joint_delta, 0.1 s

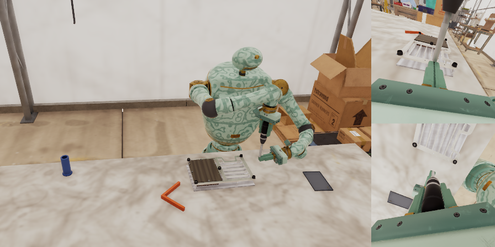R joints 111 6 -74 91 -134 136 90, 469 25 240, 0 0 -100, -82 -57 0, 34. L joints 39 38 -41 106 -79 57 -87, 469 34 79, 3 -99 -15, -100 -3 0, 1. Torso joints 203. Base. Camera 1696 -625 1013, -86 17 -49, 17 98 4

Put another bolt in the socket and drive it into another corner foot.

R501500500499501501499466 L500500500500500500500499
